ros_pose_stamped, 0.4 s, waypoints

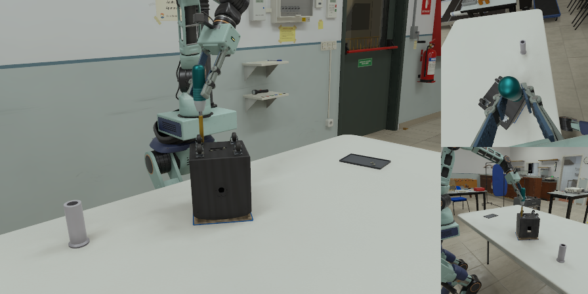R 501 -269 1084, 14 -56 -82, -97 -26 1, 35. Base. Camera 1351 -809 1216, -79 55 -28, 59 81 -5
pose: {position: {x: 0.5012, y: -0.2688, z: 1.0836}, orientation: {x: 0.757, y: -0.580, z: 0.238, w: 0.187}}
gripper: {position: 0.0346}
base: {forward: 0.0000, left: 0.0000, turn_left: 0.000}

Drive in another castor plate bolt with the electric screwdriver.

pose: {position: {x: 0.5009, y: -0.2687, z: 1.0816}, orientation: {x: 0.756, y: -0.580, z: 0.238, w: 0.185}}
gripper: {position: 0.0250}
base: {forward: 0.0001, left: 0.0001, turn_left: 0.000}
